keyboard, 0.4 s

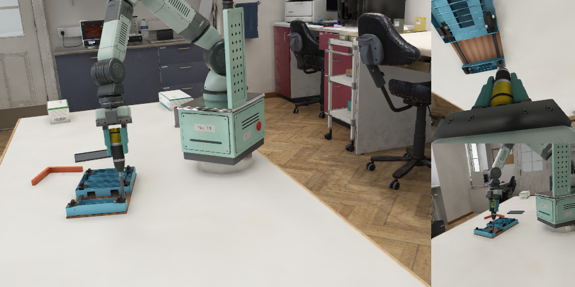R -307 413 1309, 5 97 -24, 100 -3 7, 34. Camera 1347, -2 30 95, 100 6 0

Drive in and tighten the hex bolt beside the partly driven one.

> d4 r2 s21 i8 j2 x33
